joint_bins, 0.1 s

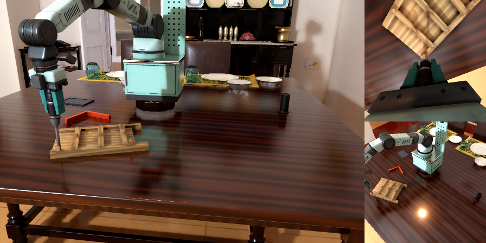R joints 13 66 -2 51 2 69 2, 612 -177 159, -11 3 -99, 28 96 0, 31. Camera 1436 313 429, -94 -12 -33, -13 99 1

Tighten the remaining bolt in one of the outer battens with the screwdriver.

128 128 128 128 128 128 128 0
